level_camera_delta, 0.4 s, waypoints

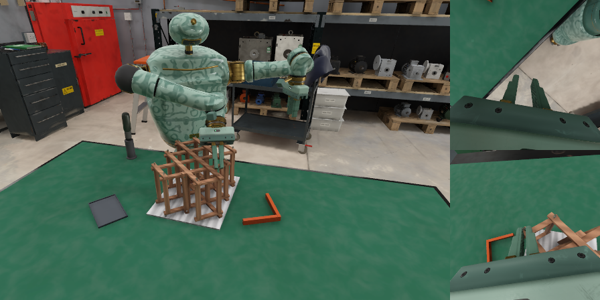R -12 424 701, 9 71 -70, -99 0 -12, 6. L 285 362 1025, 0 100 0, -33 0 95, 26. Base. Camera 628, 1 47 88, 100 -2 0

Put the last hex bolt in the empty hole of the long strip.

R500509500500500500494 L500500500
